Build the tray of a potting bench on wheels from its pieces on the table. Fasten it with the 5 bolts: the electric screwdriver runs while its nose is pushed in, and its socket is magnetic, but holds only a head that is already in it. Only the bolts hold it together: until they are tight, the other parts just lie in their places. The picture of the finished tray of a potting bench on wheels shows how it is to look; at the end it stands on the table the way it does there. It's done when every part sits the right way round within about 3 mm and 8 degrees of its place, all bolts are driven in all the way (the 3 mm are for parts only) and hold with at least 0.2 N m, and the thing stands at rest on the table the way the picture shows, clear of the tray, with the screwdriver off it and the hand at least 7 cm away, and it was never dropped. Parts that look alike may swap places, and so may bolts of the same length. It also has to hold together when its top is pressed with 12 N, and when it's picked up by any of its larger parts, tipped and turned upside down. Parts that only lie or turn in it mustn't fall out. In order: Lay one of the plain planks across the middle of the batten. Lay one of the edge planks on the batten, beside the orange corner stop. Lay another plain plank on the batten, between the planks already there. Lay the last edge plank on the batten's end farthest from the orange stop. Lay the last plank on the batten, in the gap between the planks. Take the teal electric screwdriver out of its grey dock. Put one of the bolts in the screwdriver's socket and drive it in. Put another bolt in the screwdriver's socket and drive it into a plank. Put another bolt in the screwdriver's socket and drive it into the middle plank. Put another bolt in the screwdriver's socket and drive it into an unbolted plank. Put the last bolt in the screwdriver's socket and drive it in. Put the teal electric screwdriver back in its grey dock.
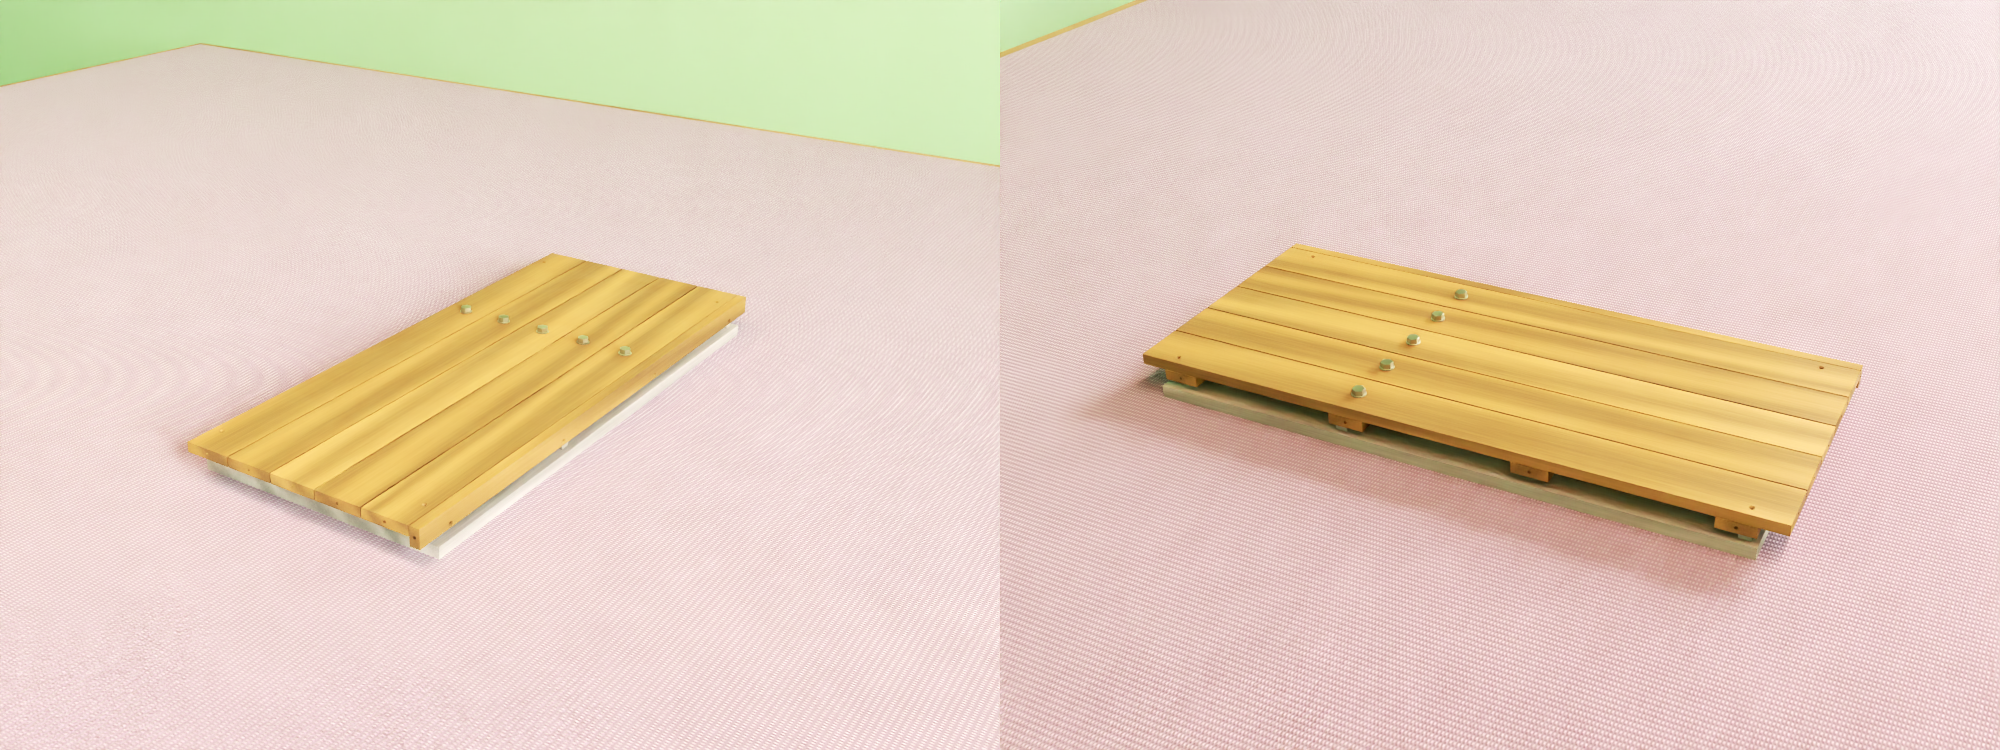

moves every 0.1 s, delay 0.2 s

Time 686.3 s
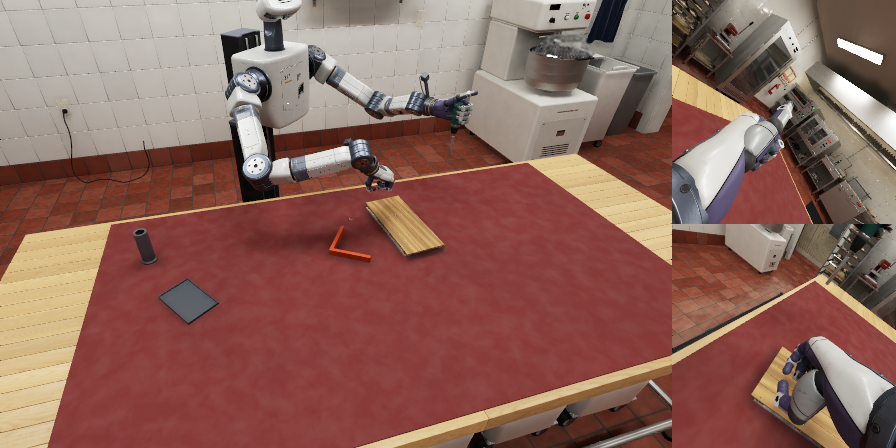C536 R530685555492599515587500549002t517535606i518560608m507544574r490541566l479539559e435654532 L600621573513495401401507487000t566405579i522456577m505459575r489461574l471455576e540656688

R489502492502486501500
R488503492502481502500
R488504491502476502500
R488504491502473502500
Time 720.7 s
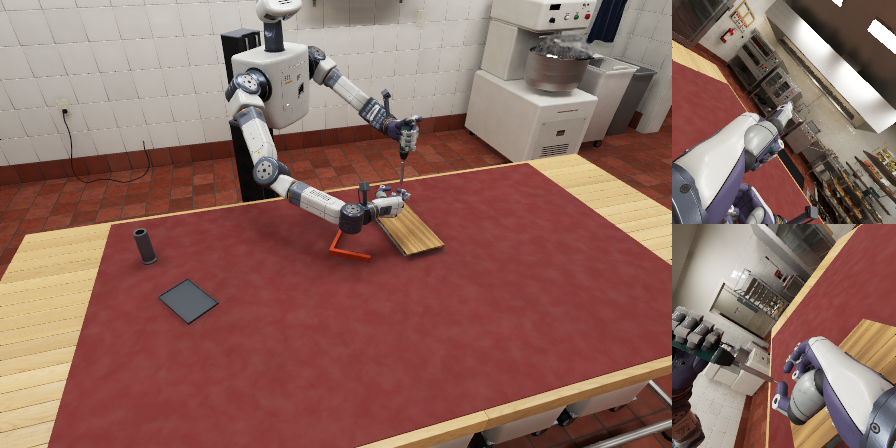C536 R542669531521504598597513478006t518532606i518562608m506543574r490540565l479540558e442658537 L544628534465497406406508534000t566405579i522457576m505459575r489461574l471455576e533655665

R506526495489505511500 L509532495500514500500
R505525495491504510500 L506529497501510500500
R504522495493503507500e503495498 L502524499501506500500
R503517496495502504500 L501516499i500500495
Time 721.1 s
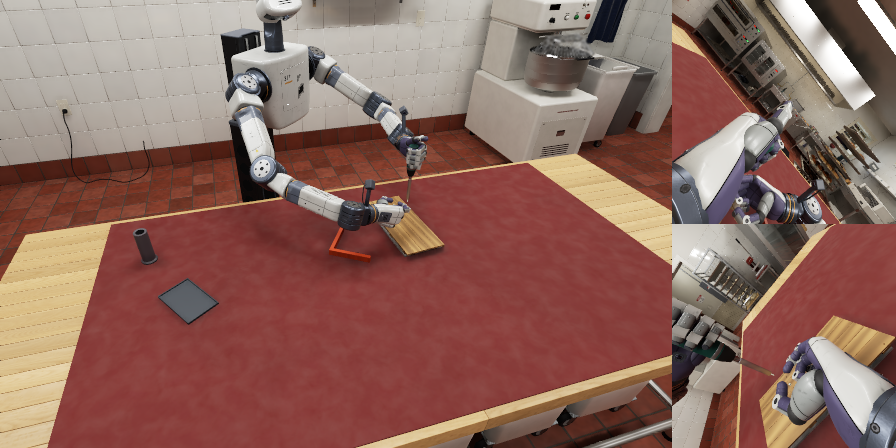C536 R543680528526524594592525469006t518532606i518562608m506543574r490540566l479539559e440656535 L548641532445495417417508555000t566405579i522457576m505459575r489461574l471455575e537648664

R502509498498501502500 L499509499
hold
R500499500
hold
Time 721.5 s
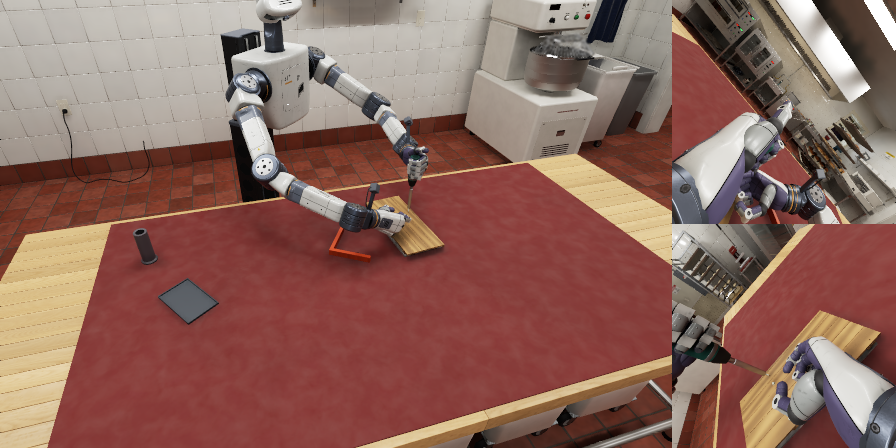C536 R545687526527532591589529464006t518532606i518562608m506543574r490540566l479539559e442655535 L548648531440495420420507559000t565405579i522457576m505459575r489462574l471455575e535649662

hold
hold
hold
hold
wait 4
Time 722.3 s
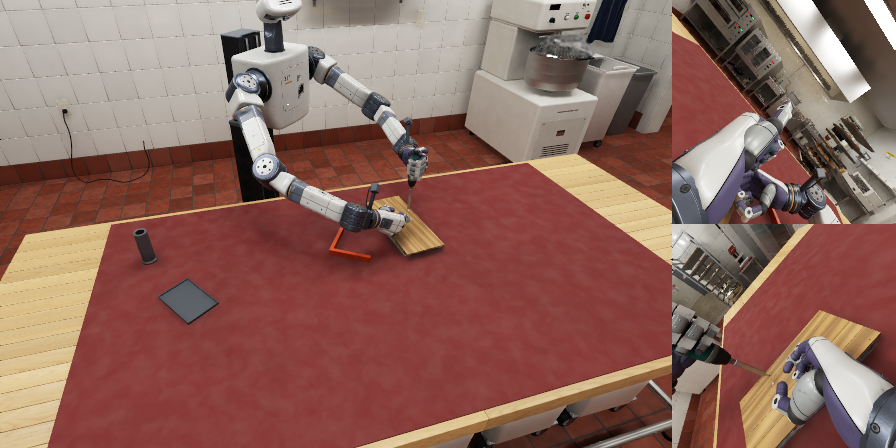C536 R545687526526532591589529464006t518532606i518562608m506543574r490540566l479539559e442655535 L548648531441495420420507559000t565405579i522457576m505459575r489462574l471455575e535649662

hold
hold
hold
hold
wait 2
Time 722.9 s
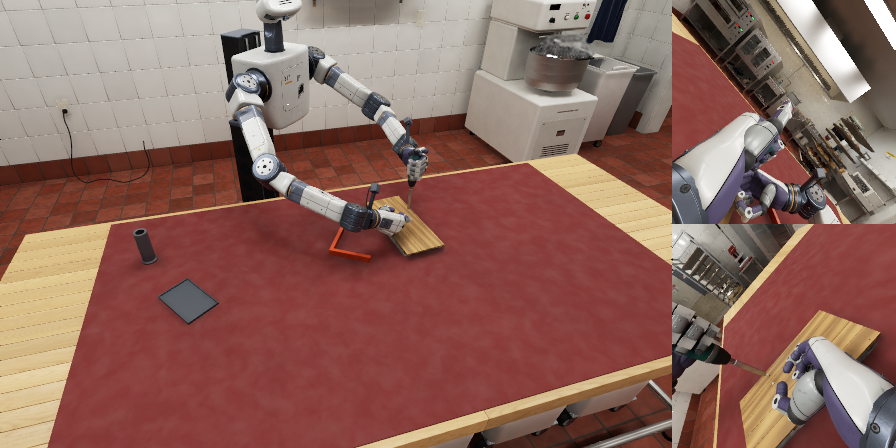C536 R545687526526532591589529464006t518532606i518562608m506543574r490540566l479539559e442655535 L548648531441495420420507559000t565405579i522457576m505459575r489462574l471455575e535649662

hold
hold
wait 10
L500500500
L500501500
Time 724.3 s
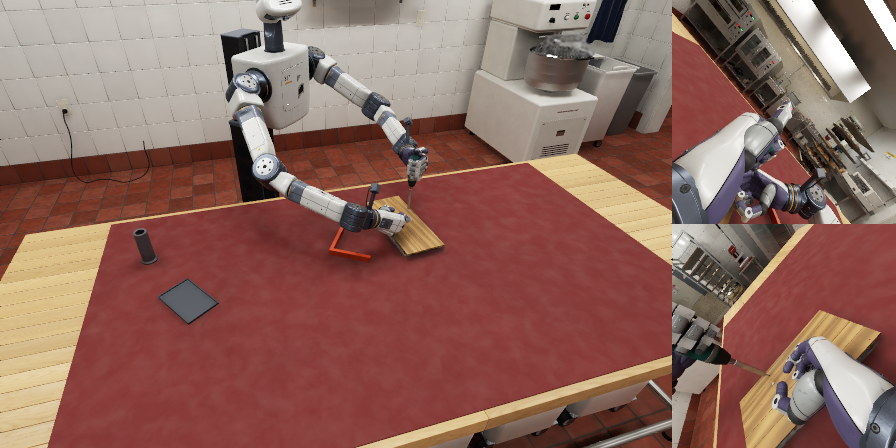C536 R545687526526532591589529464006t518532606i518562608m506543574r490540566l479539559e442655535 L548648531441495420420507559000t565405579i522457576m505459575r489462574l471455575e535649662

hold
L500501500
hold
L501501500
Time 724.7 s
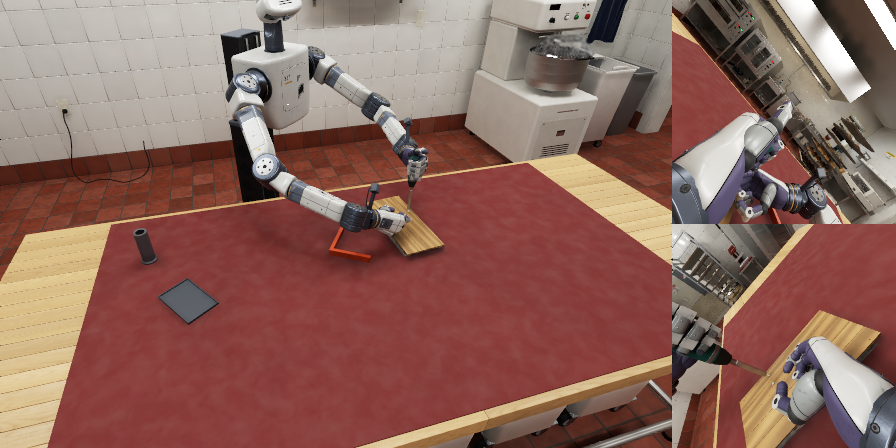C536 R545687526526532591589529464006t518532606i518562608m506543574r490540566l479539559e442655535 L548649531441495420420507559000t565405579i522457576m505459575r489462574l471455575e535649662

hold
hold
L499500500
hold
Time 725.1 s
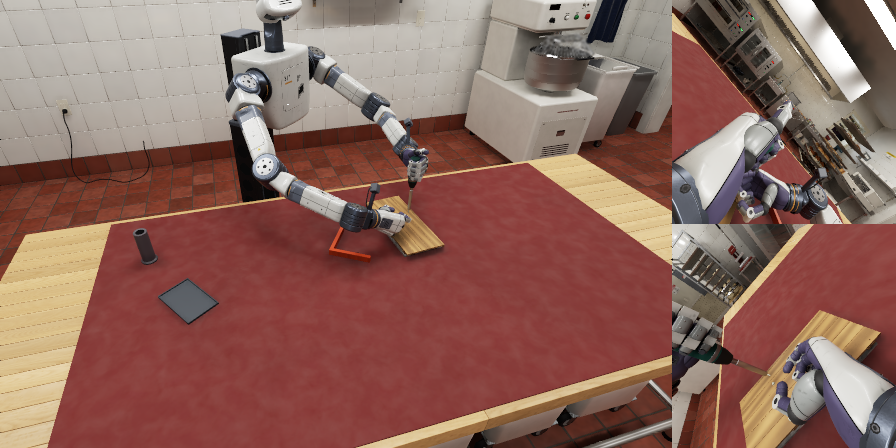C536 R545687526526532591589529464006t518532606i518562608m506543574r490540566l479539559e442655535 L549650531441495420420507559000t565405579i522457576m505459575r489462574l471455575e535649662

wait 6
R500498500 L500500500
R499492501 L500503501
R499484501 L500506501e495508499
R500475500 L499508501
R500467498 L498508501
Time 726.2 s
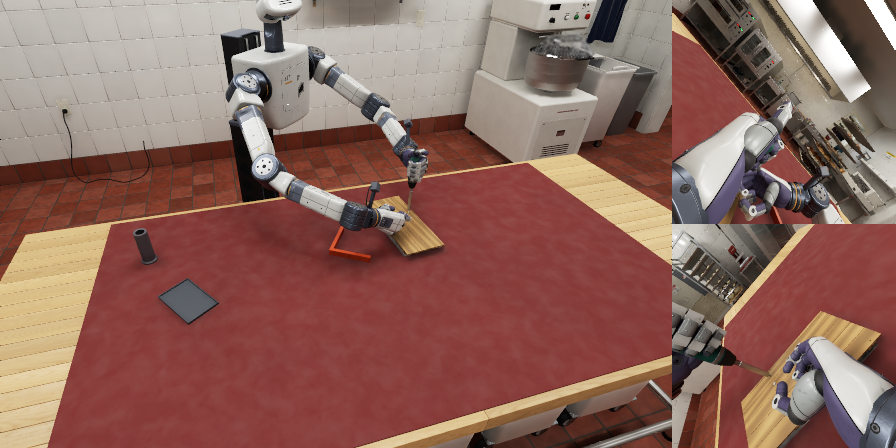C536 R545685526526532591589529464006t518532606i518562608m506543574r490540566l479539559e441655535 L549650531441495420420507559000t565405579i522457576m505459575r489462574l471455575e535649662

R499461498 L499508501
R499460499 L500509500
R500463499 L501508500
R501469500
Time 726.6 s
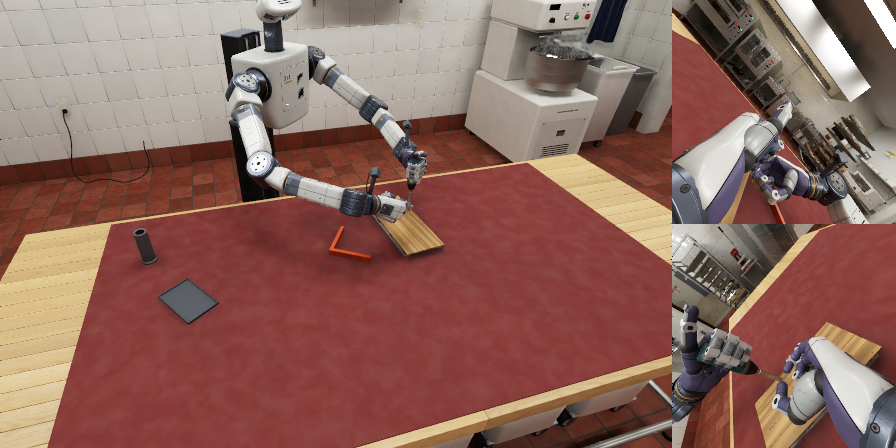C536 R545674526527532591589529464006t518532606i518562608m506543574r490540566l479539559e439651532 L548652532440496420420508559000t565405579i522457576m505459575r489462574l471455575e533652662

R502476500 L502507500
R502483501 L502507499
hold
hold
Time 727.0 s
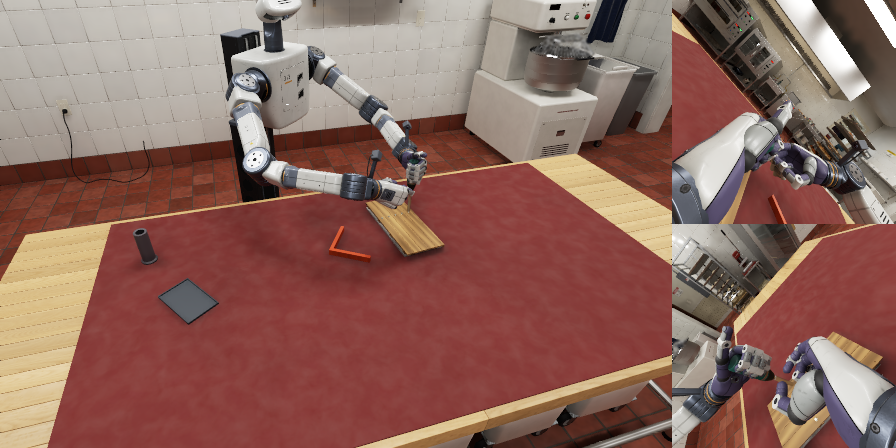C536 R545660526527532591589529464006t518532606i518562608m506543574r490540566l479539559e437647529 L548652531440496420420508559000t566405579i522457576m505459575r489462574l471455575e533652661

L501507500
R501500499
L501507500
L502507500
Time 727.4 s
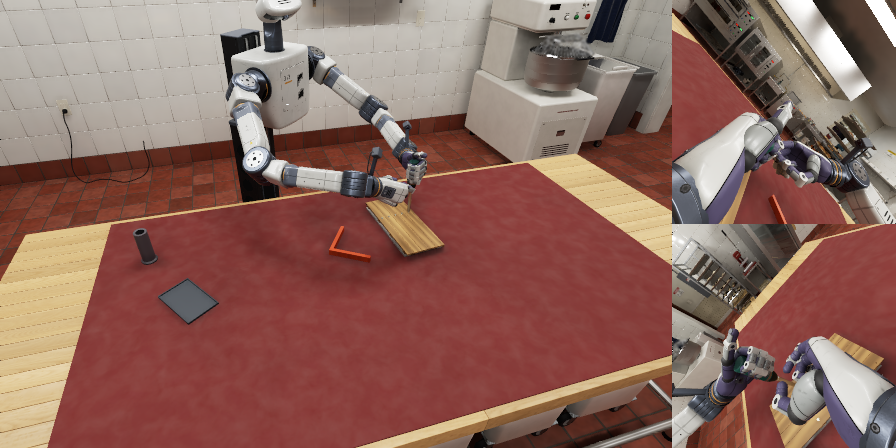C536 R545659526527532591589529464006t518532606i518562608m506543574r490540566l479539559e437647529 L548653531440496420420508559000t566405579i522457576m505459575r489462574l471455575e533652661

hold
hold
hold
hold
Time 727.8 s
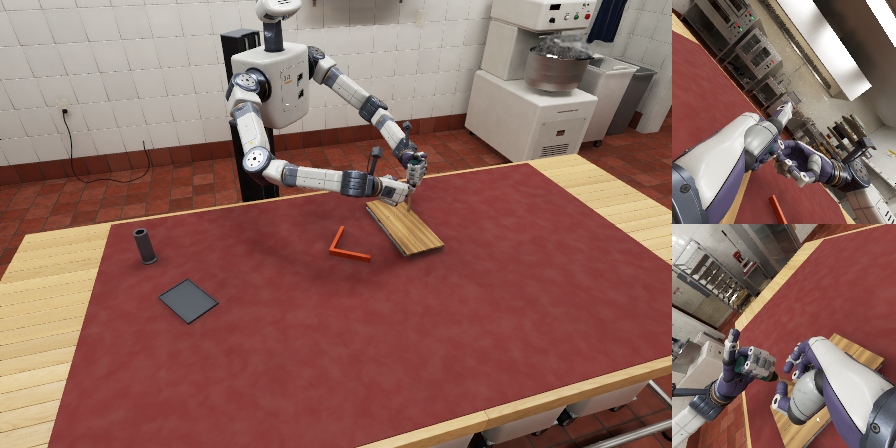C536 R545659526527532591589529464006t518532606i518562608m506543574r490540566l479539559e437647529 L548653531440496420420508559000t566405579i522457576m505459575r489462574l471455575e533652661

hold
hold
hold
L501507501
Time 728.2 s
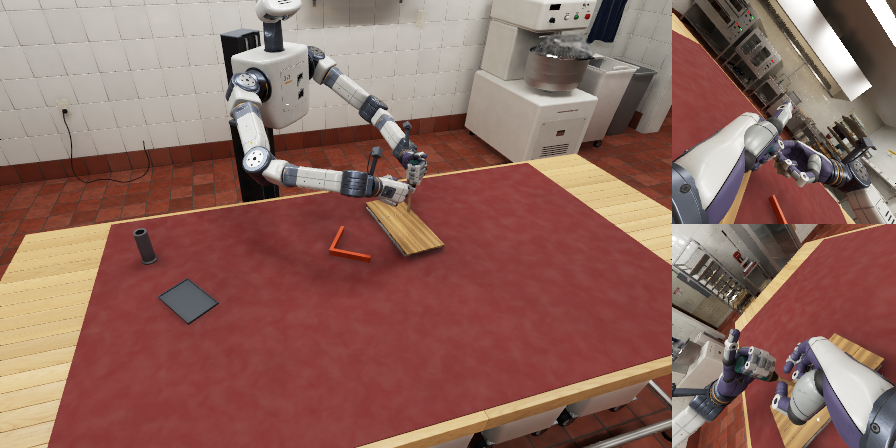C536 R545659526527532591589529464006t518532606i518562608m506543574r490540566l479539559e437647529 L548653531440496420420508559000t566405579i522457576m505459575r489462574l471455575e533652661

hold
hold
hold
L502507500
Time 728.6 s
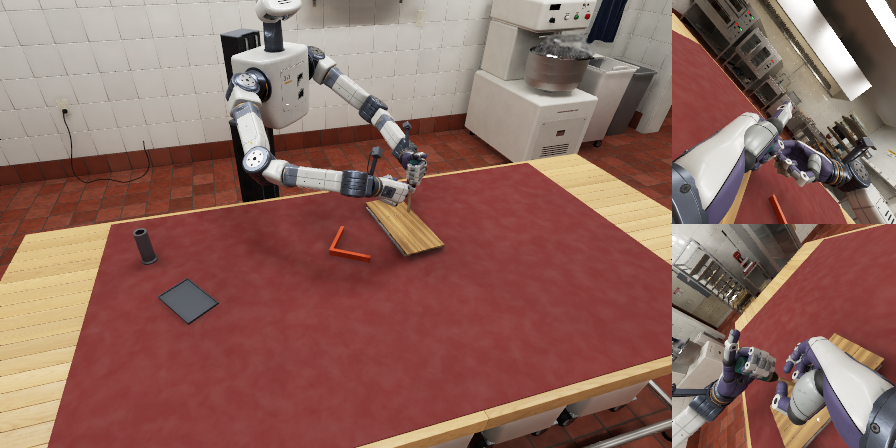C536 R545659526527532591589529464006t518532606i518562608m506543574r490540566l479539559e437647529 L548653531440496420420508559000t566405579i522457576m505459575r489462574l471455575e533652661

hold
hold
hold
hold
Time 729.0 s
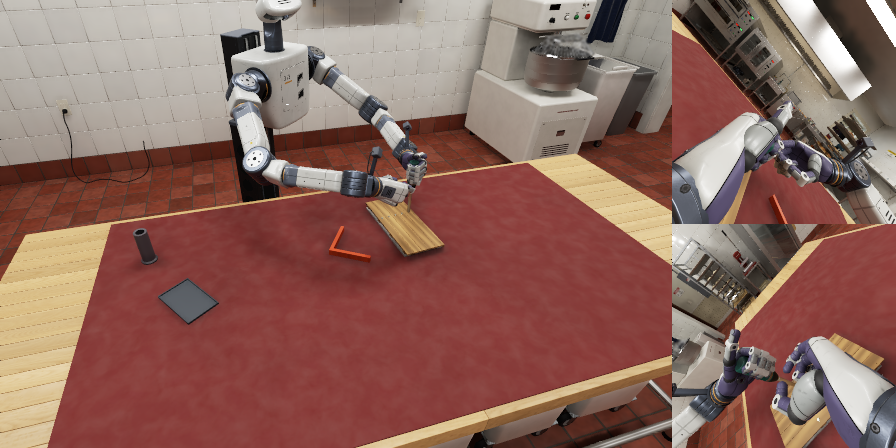C536 R545659526527532591589529464006t518532606i518562608m506543574r490540566l479539559e437647529 L548653531440496420420508559000t566405579i522457576m505459575r489462574l471455575e533652661

L501507501
hold
hold
hold
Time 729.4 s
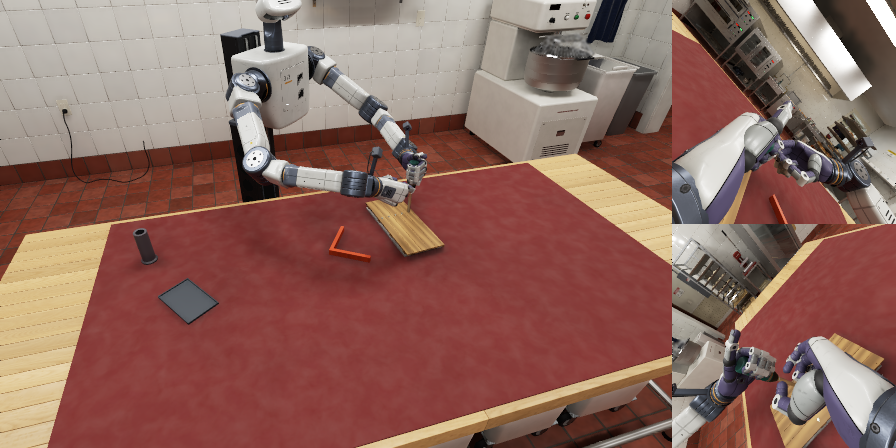C536 R545659526527532591589529464006t518532606i518562608m506543574r490540566l479539559e437647529 L548653531440496420420508559000t566405579i522457576m505459575r489462574l471455575e533652661

L502507500
L502507499
L502506500
hold
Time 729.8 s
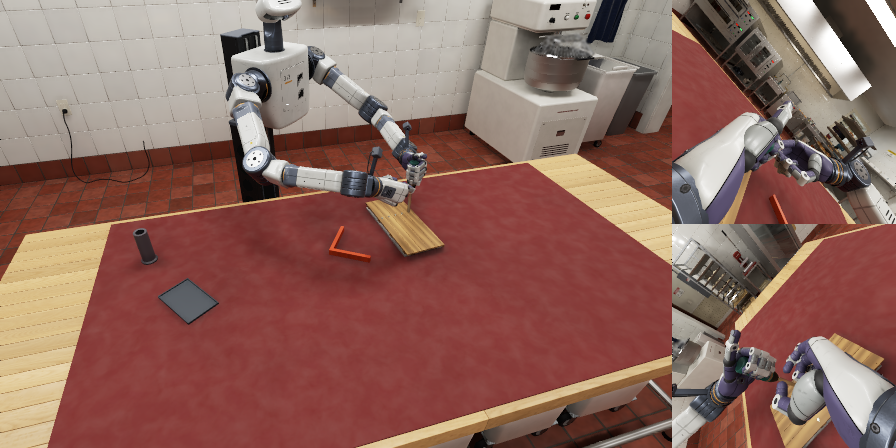C536 R545659526527532591589529464006t518532606i518562608m506543574r490540566l479539559e437647529 L548653531440496420420508559000t566405579i522457576m505459575r489462574l471455575e532652661

hold
hold
hold
hold
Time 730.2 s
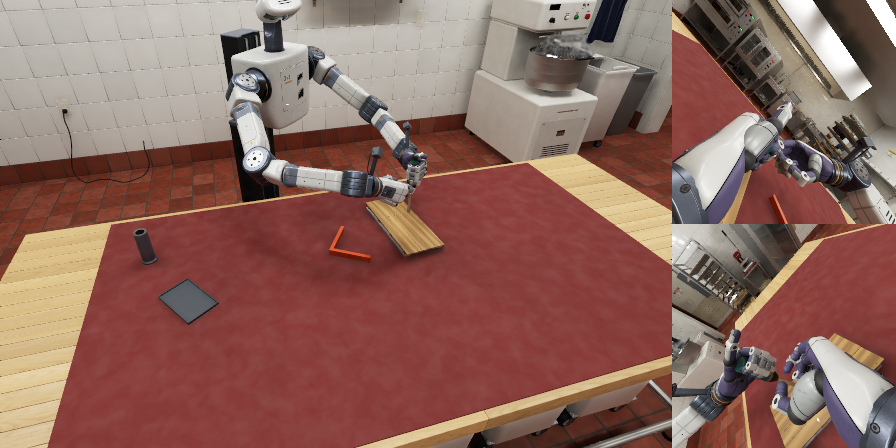C536 R545659526527532591589529464006t518532606i518562608m506543574r490540566l479539559e437647529 L548653531440496420420508559000t566405579i522457576m505459575r489462574l471455575e532652661

hold
L501507500
hold
hold
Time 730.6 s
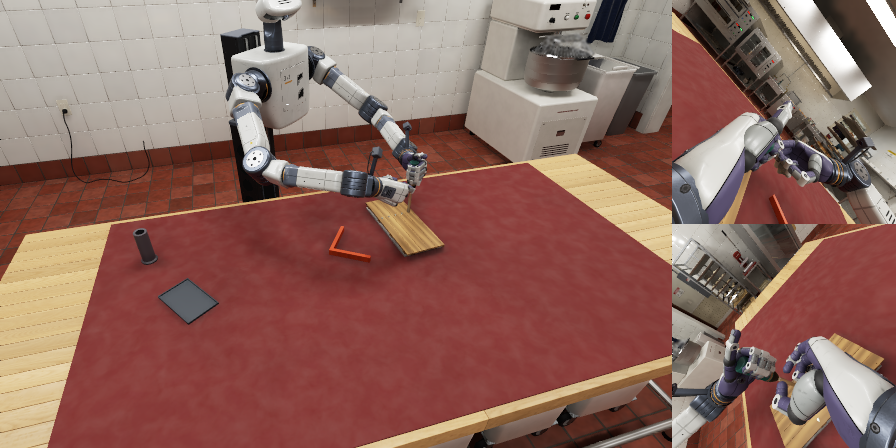C536 R545659526527532591589529464006t518532606i518562608m506543574r490540566l479539559e437647529 L548653531440496420420508559000t566405579i522457576m505459575r489462574l471455575e532652661

hold
hold
Lm500500496
hold
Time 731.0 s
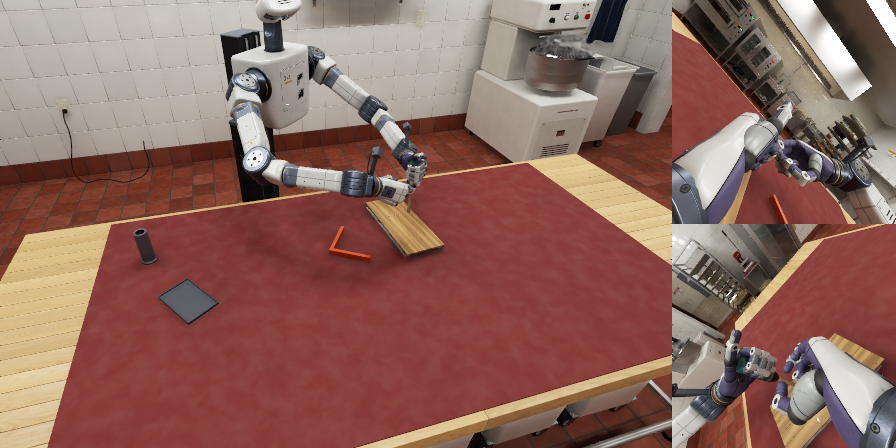C536 R545659526527532591589529464006t518532606i518562608m506543574r490540566l479539559e437647529 L548653531441497420420508559000t566405579i522456576m505458575r489461574l471455576e532652661

L501503501
L501500502m500499495
L501499502
R500501500 L501499501
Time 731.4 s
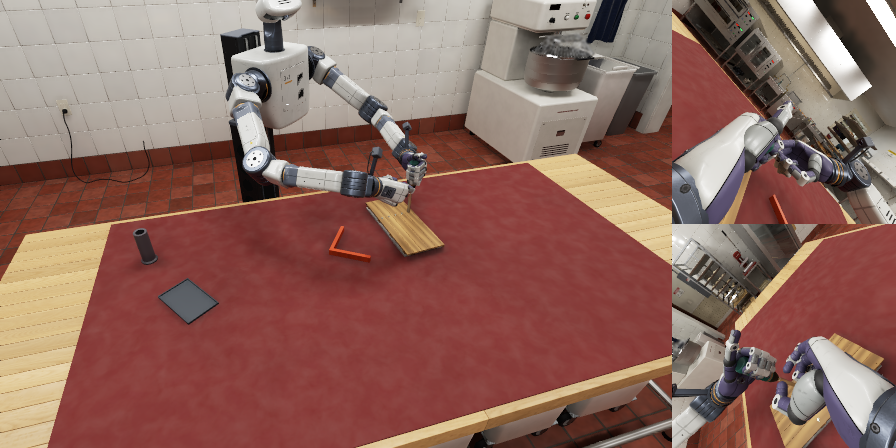C536 R545659526527532591589529464006t518532606i518562608m506543574r490540566l479539559e437647529 L548653531440496420420508559000t566405579i522457576m505459575r489462574l471455576e532652661

hold
hold
hold
hold
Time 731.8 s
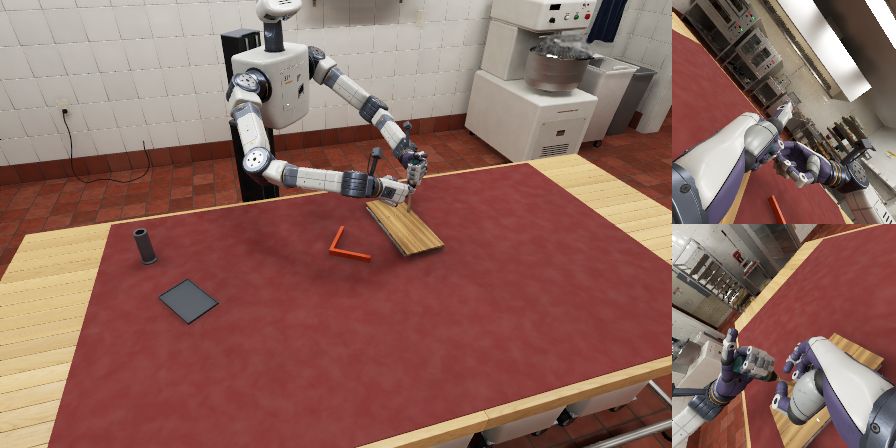C536 R545659526527532591589529464006t518532606i518562608m506543574r490540566l479539559e437647529 L548652531440496420420508559000t566405579i522457576m505459575r489462574l471455576e533652662

L500500500500500500500
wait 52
L496499503499500498500
L491498507496500494500
L484499511493500490500
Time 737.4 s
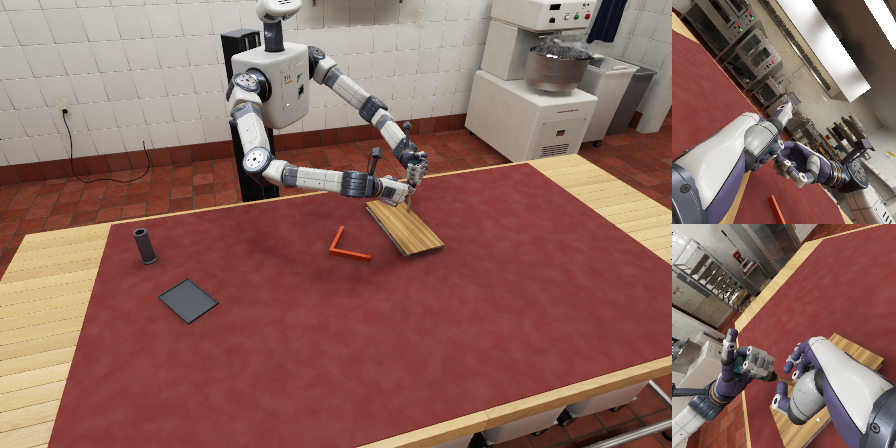C536 R545659526527532591589529464006t518532606i518562608m506543574r490540566l479539559e437647529 L548652531440495420420508559000t566405579i522457576m505459575r489462574l471455576e533652661

L479499513491500488500
L477501515491500487500
L478503515491500487500
L480505515491500487500
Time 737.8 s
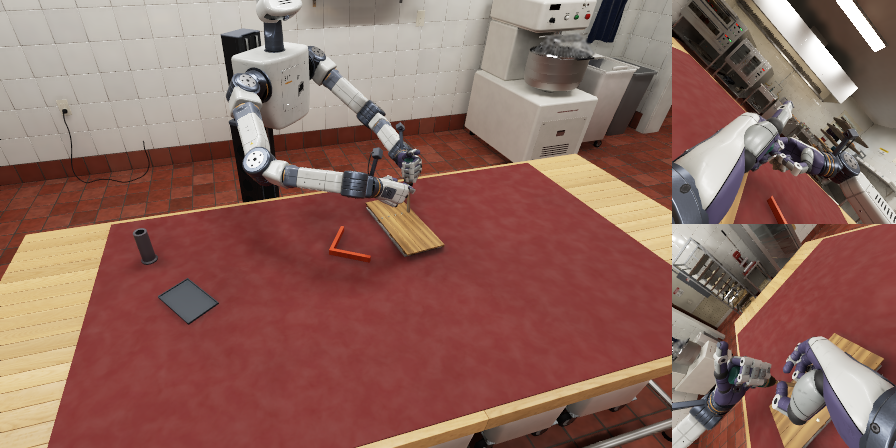C536 R545660526527532591589529464006t518532606i518562608m506543574r490540566l479539559e437647529 L543653535440495420421521558000t566405579i522457576m505459575r489462574l471455575e530659665

L481506515491500488500
L484504512493500490500
L488503509495500492500
L494500505497501495500
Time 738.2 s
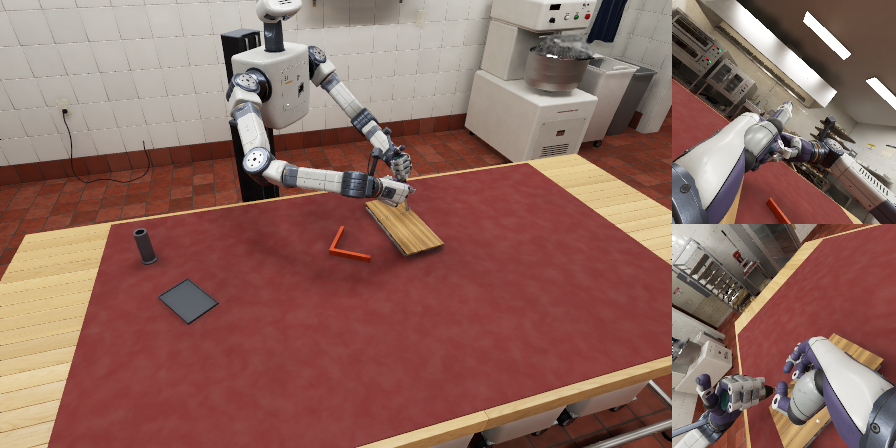C536 R545659526527532591589529464006t518532606i518562608m506543574r490540566l479539559e437647529 L535654541439496421426541554000t565405579i522457576m505459575r489462574l471455575e524669669

L498500502
L500497500
L500495500
L500492501
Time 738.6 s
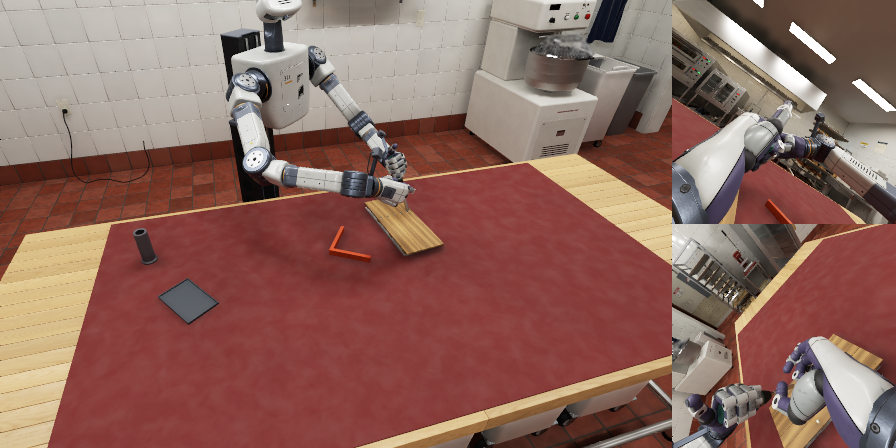C536 R545659526527532591589529464006t518532606i518562608m506543574r490540566l479539559e437647529 L532655543439496421430549552000t566405579i522457576m505459575r489462574l471455575e522672670

L500490501
L500486500
L500483499
L500478499501501501500
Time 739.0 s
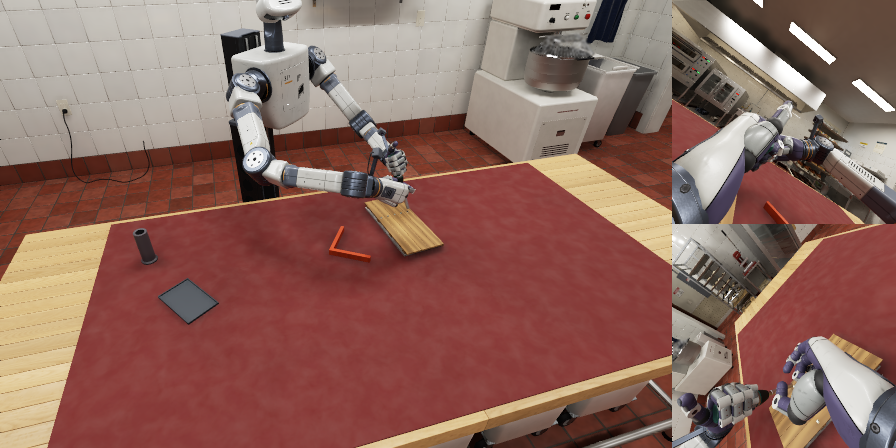C536 R545659526527532591589529464006t518532606i518562608m506543574r490540566l479539559e437647529 L532653543438496421430549552000t566405579i522457576m505459575r489462574l471455575e523671671

L500473499502503502500
L502466500504505503500
L502462501505507505500
L501460503506508507500
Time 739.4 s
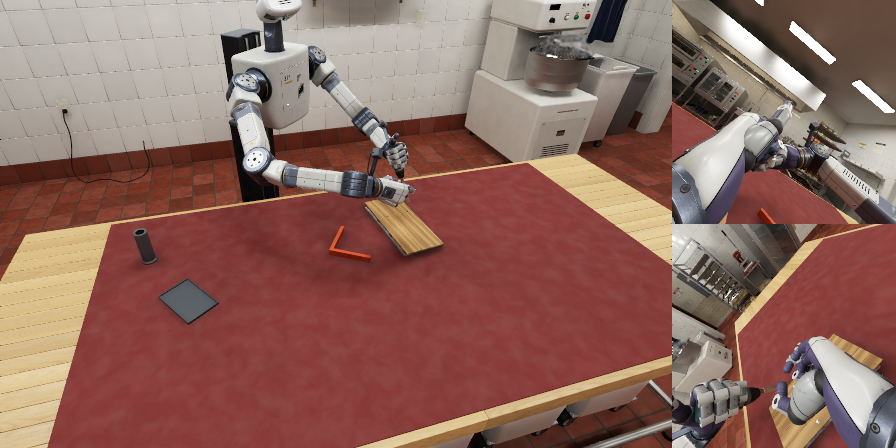C536 R545659526527532591589529464006t518532606i518562608m506543574r490540566l479539559e437647529 L532645543437495422430547554000t566405579i522457576m505459575r489462574l471455575e527667671

L500460505507509507500
L499462511507508506500
L498469517506507504500
L497479519504505503500
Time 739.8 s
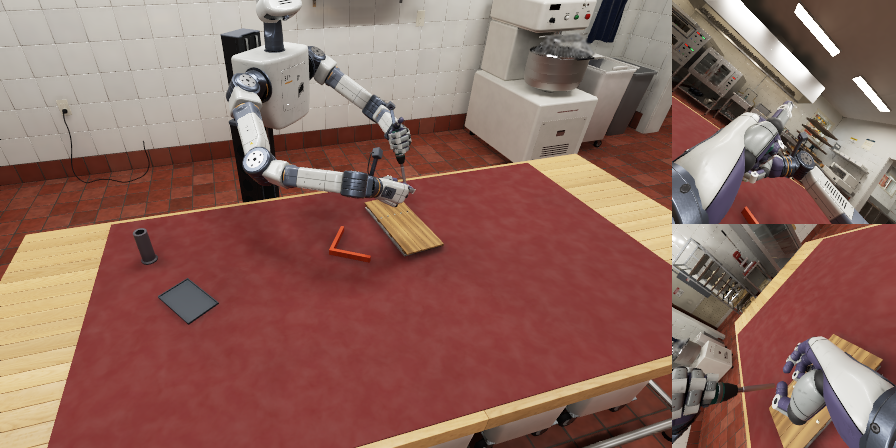C536 R545659526527532591589529464006t518532606i518562608m506543574r490540566l479539559e437647529 L532630544430495429432536564000t566405579i522457576m505459575r489462574l471455575e538653673

L498487518502503501500
L498494512501502500500
hold
hold
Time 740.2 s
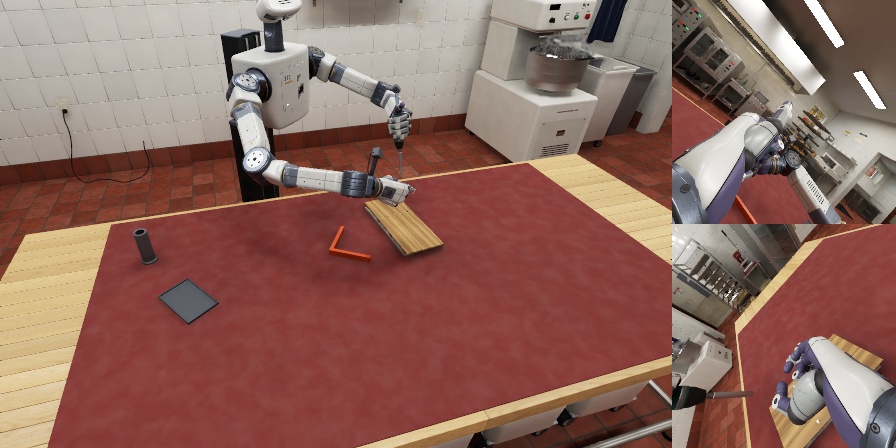C536 R545659526527532591589529464006t518532606i518562608m506543574r490540566l479539559e437647529 L532621551425495434435529570000t566405579i522457576m505459575r489462574l471455575e545642680

L500500500
hold
hold
B497497495
B491491485
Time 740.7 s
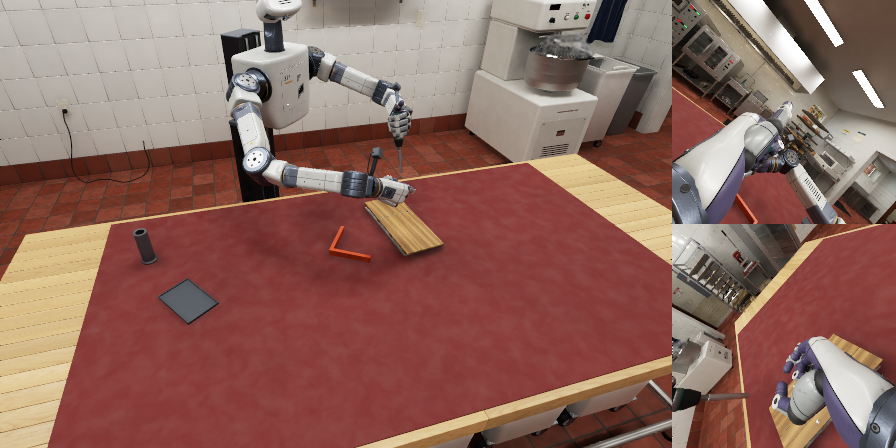C536 R545659526527532591589529464006t518532606i518562608m506543574r490540566l479539559e437647529 L531620552425495434436529571000t565405579i522457576m505459575r489462574l471455575e546641682

B484483473
B478476463
B472470454
B467463445
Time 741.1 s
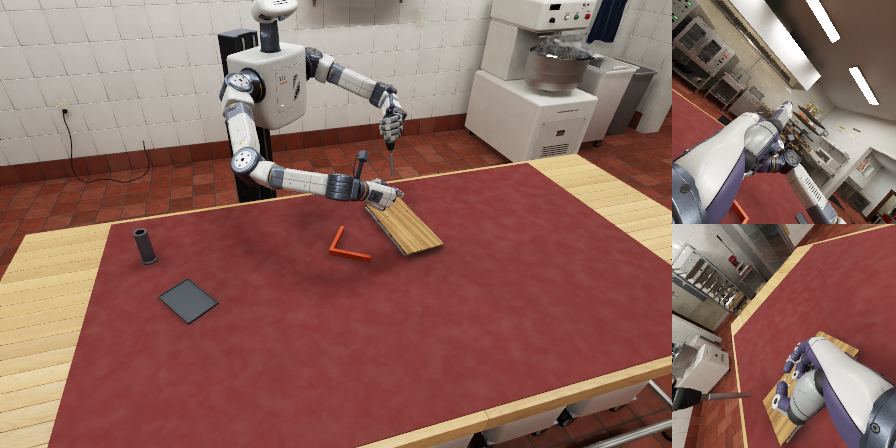C536 R532660518531532589587529459006t518532606i518562608m506543574r490540566l479539559e427647527 L520621545421495438440529574000t566405579i522457576m505459575r489462574l471455575e542641675

B465456438
B464449432
R498500499500500500500 B463444427
B464440424
